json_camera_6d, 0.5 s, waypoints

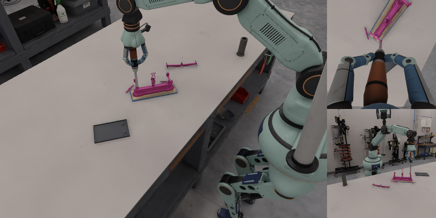R -121 -200 1033, -2 70 72, 38 67 -64, 22, tips 0 -25 145, 14 7 144, -15 7 144. Base. Camera 836, -1 -69 -73
{"arm": {"position": [-0.121, -0.200, 1.033], "rotation": [0.925, -0.262, 0.276, 0.380, 0.669, -0.639], "gripper": 0.022, "thumb": [0.000, -0.025, 0.145], "index": [0.014, 0.007, 0.144], "middle": [-0.015, 0.007, 0.144]}, "base": [0.000, 0.000, 0.000]}

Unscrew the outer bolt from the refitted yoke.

{"arm": {"position": [-0.121, -0.205, 1.027], "rotation": [0.972, -0.159, 0.175, 0.236, 0.708, -0.666], "gripper": 0.008, "thumb": [-0.002, 0.005, 0.129], "index": [-0.004, -0.007, 0.131], "middle": [0.013, -0.019, 0.117]}, "base": [0.000, 0.000, 0.000]}
